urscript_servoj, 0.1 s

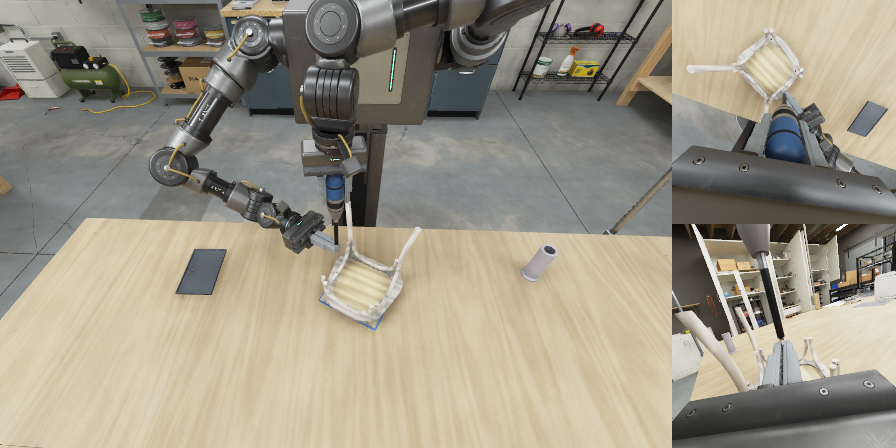R joints 42 41 -106 112 44 3 -139, 456 -54 135, 57 82 11, 82 -57 0, 2. L joints 120 -7 -106 92 -69 30 19, 460 -47 302, -1 0 -100, 15 -99 0, 35. Torso joints 729. Base. Camera 910 -15 713, -67 -5 -74, -5 100 -2
servoj([0.7363, 0.7221, -1.8430, 1.9511, 0.7679, 0.0473, -2.4280]) # right
rq_move(251) # right
servoj([2.1028, -0.1212, -1.8513, 1.6037, -1.1988, 0.5242, 0.3260]) # left
rq_move(173) # left
set_torso([0.729])
set_base([0.000, 0.000, 0.0000])

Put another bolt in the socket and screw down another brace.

servoj([0.7389, 0.7183, -1.8401, 1.9520, 0.7662, 0.0436, -2.4273]) # right
rq_move(254) # right
servoj([2.1044, -0.1207, -1.8505, 1.6042, -1.1995, 0.5254, 0.3259]) # left
rq_move(255) # left
set_base([0.000, 0.000, 0.0002])
